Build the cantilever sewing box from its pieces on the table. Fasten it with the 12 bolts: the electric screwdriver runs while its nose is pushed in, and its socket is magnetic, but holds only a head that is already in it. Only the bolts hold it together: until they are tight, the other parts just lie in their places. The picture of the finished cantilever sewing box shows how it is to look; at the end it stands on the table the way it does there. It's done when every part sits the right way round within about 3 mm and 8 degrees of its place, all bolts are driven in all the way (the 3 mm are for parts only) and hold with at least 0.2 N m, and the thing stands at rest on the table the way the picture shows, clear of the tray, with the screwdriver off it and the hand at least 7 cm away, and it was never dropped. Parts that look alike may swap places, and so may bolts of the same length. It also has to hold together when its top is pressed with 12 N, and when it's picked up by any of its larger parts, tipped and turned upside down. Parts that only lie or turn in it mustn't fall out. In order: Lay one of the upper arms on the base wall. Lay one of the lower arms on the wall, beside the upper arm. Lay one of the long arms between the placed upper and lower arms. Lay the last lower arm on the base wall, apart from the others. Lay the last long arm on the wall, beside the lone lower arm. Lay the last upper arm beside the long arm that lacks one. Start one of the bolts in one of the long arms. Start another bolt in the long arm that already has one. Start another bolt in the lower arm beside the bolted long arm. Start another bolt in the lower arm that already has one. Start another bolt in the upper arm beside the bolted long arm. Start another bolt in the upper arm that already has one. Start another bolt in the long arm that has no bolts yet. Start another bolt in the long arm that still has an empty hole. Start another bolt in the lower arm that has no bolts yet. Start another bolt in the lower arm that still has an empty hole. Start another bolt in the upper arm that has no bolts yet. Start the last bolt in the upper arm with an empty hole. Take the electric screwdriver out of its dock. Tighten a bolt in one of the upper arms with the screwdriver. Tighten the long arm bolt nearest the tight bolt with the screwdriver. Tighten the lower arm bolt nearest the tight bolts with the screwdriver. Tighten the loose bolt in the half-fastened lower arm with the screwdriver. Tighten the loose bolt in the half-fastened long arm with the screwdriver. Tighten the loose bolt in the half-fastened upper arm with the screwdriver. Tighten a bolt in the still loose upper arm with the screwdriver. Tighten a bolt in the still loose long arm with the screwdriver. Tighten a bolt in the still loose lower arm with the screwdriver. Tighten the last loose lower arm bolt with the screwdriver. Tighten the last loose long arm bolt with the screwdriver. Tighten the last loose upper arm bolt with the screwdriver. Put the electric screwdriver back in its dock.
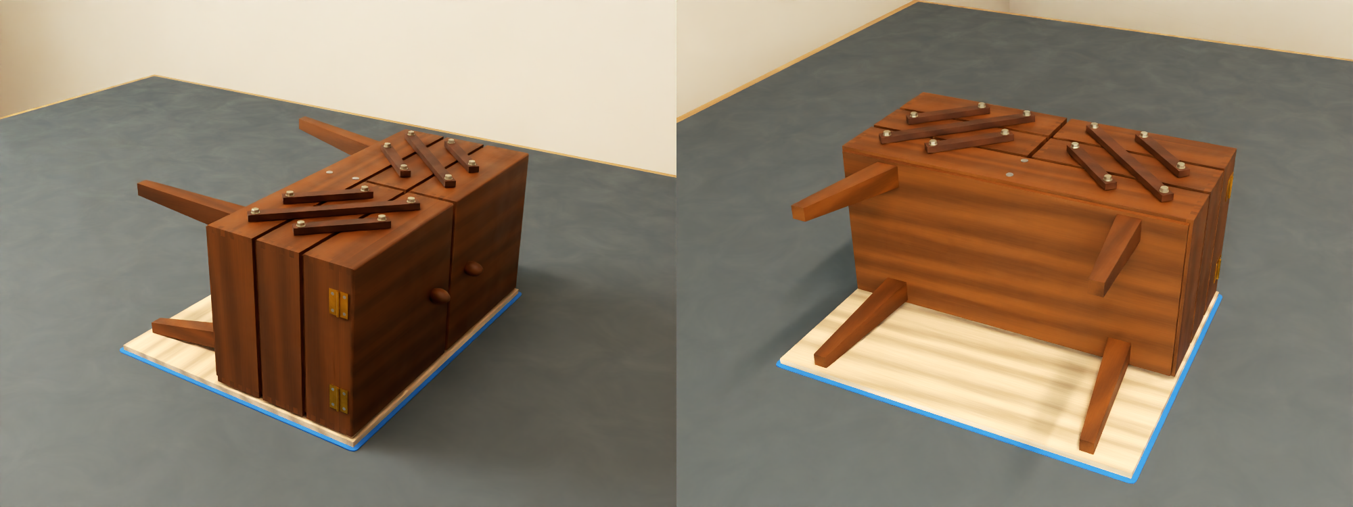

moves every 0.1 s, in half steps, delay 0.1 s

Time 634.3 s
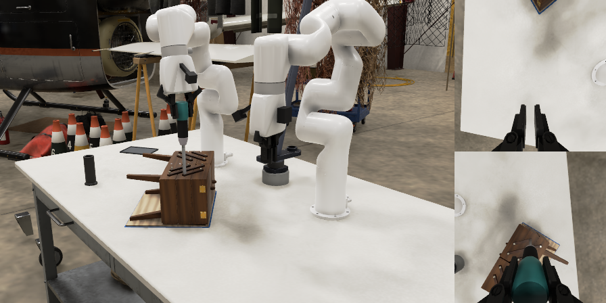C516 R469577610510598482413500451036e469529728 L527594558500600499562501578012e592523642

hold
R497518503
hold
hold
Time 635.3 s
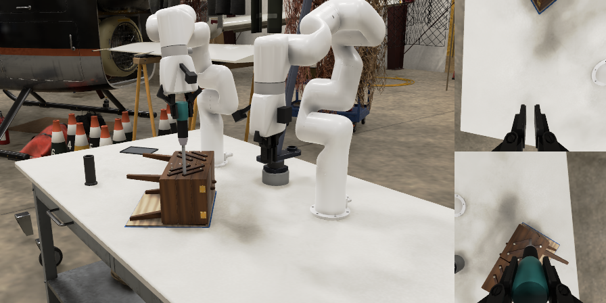C516 R469577610510598482412500452036e469529728 L527594558500600499562501578012e592523642

R500496503
R499484502
R496478502
R492470501
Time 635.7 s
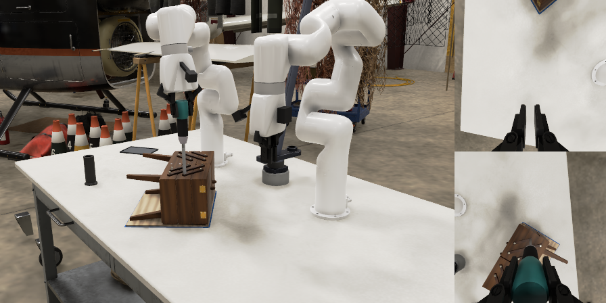C516 R469575610510598482412500452036e469529727 L527594558500600499562501578012e592523642

R480476496
R464490494
R455492492
R462494492
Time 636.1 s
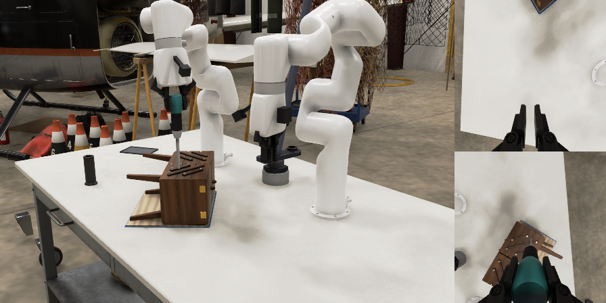C516 R463571610510598484412501452036e468531724 L527594558500600499562501578012e592523642

R478496495
R487498497
hold
hold
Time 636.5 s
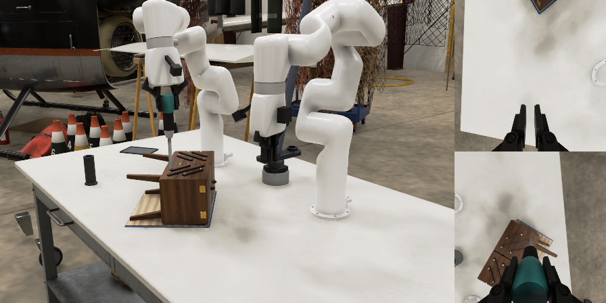C516 R459571609510598484412501452036e466533722 L527594558500600499562501578012e592523643

R500498500
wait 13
R497502503
R496506507
R495508509
R496506507
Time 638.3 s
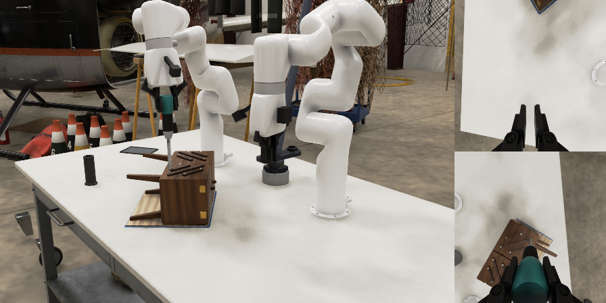C516 R458572609510598484412501452036e466533723 L527594558500600499562501578012e592523642

R496506505
R497506503
R499504502
R502504501
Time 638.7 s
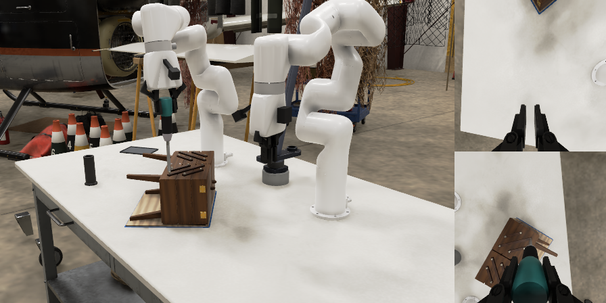C516 R458574610510598484412501452036e466532724 L527594558500600499562501578012e592523642

R502508501
R500510503
R500516503
R500520503
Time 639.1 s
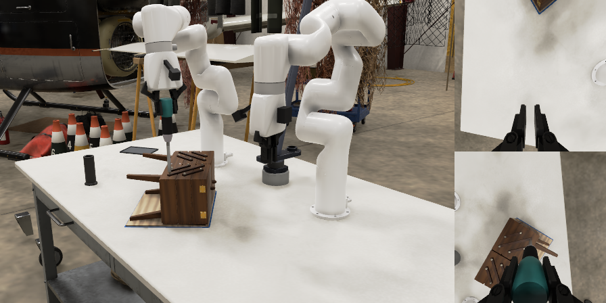C516 R458574611510598483412501452036e466531725 L527594558500600499562501578012e592523642

R500522503
R499524504
R497522503
hold
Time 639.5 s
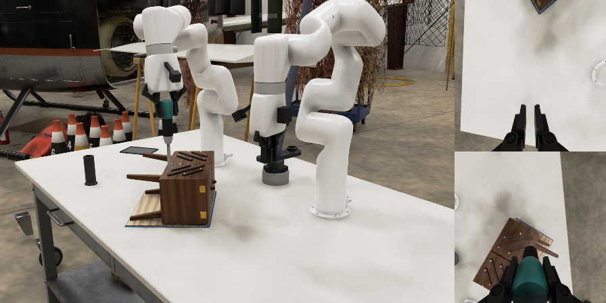C516 R458576611510598482412500452036e466530726 L527594558500600499562501578012e592523642

hold
hold
hold
R499520502
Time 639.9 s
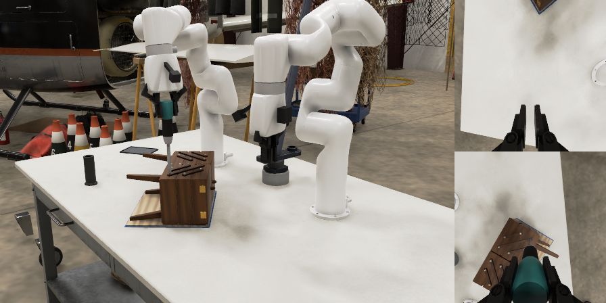C516 R458576611510598482412500452036e466530727 L527594558500600499562501578012e592523642

hold
hold
R500520503
hold
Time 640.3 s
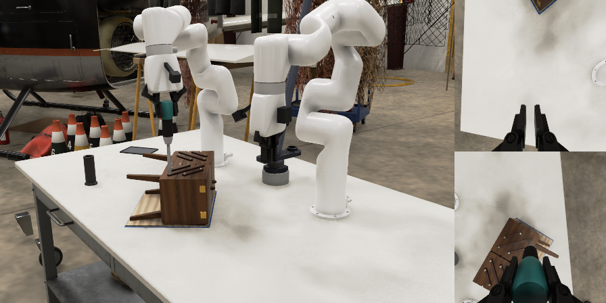C516 R458576611510598482412500452036e466530726 L527594558500600499562501578012e592523642

R500522503
hold
hold
hold
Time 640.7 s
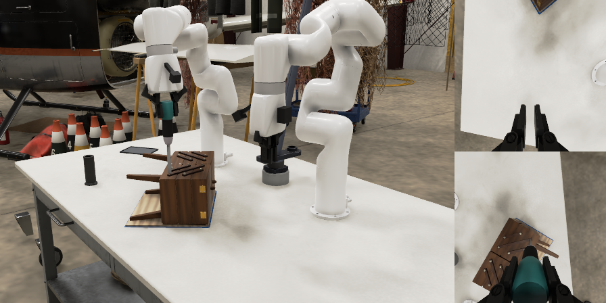C516 R458576611510598482412500452036e467530727 L527594558500600499562501578012e592523642

hold
R499520504
hold
R500520503
